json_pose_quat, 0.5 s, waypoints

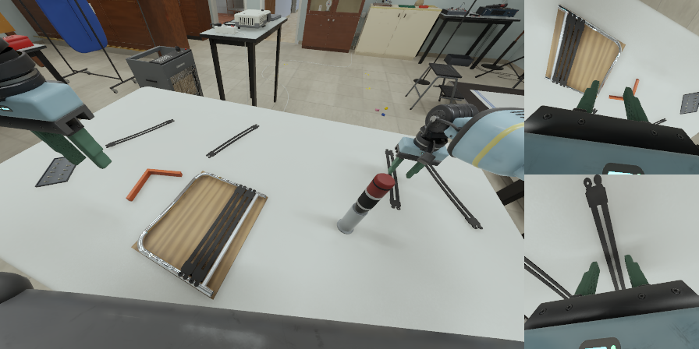R 642 -435 49, 0 0 -100, 29 96 0, 46. L 399 329 287, 0 0 -100, 10 100 0, 44. Base. Head 5 50. Camera 206 6 502, 64 5 -76, 8 -100 0
{"right": {"position": [0.642, -0.435, 0.049], "rotation": [0.000, 0.144, 0.990, 0.001], "gripper": 0.046}, "left": {"position": [0.399, 0.329, 0.287], "rotation": [0.001, -0.049, -0.999, 0.002], "gripper": 0.044}, "base": [0.000, 0.000, 0.000], "head": [0.085, 0.867]}

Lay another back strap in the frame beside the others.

{"right": {"position": [0.641, -0.435, 0.021], "rotation": [0.002, 0.144, 0.990, 0.001]}, "left": {"rotation": [0.001, -0.048, -0.999, 0.002]}}
